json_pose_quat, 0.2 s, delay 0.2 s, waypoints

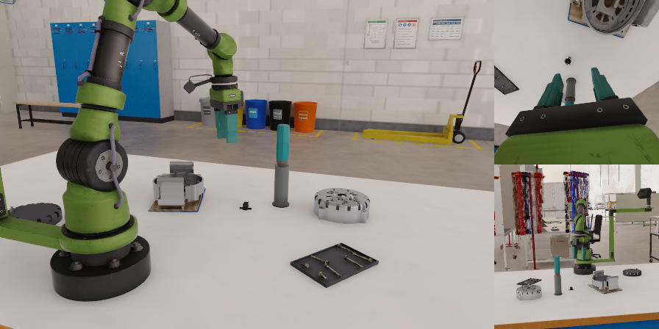R 399 -85 197, 4 -4 -100, 71 70 0, 54. Camera -504 -452 383, 91 31 -26, 33 -94 1
{"arm": {"position": [0.399, -0.085, 0.197], "rotation": [0.026, 0.386, 0.922, -0.011], "gripper": 0.054}}

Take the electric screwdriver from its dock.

{"arm": {"position": [0.405, -0.165, 0.240], "rotation": [0.084, 0.358, 0.929, -0.032]}}
